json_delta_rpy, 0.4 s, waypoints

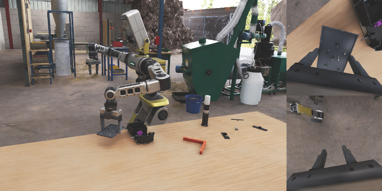R 345 -277 262, 0 0 -100, 94 35 -1, 50. L 393 445 83, -1 -1 -100, -71 71 0, 96. Base. Camera 707 1648 643, -37 -89 -28, -93 38 3

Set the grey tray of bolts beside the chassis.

{"right": {"position": {"x": -0.4, "y": -0.4, "z": 0.0}}, "left": {"position": {"x": -1.8, "y": 3.3, "z": -43.2}, "rotation": {"roll": 0.0, "pitch": 0.1, "yaw": 0.0}, "grip": 0.78}}
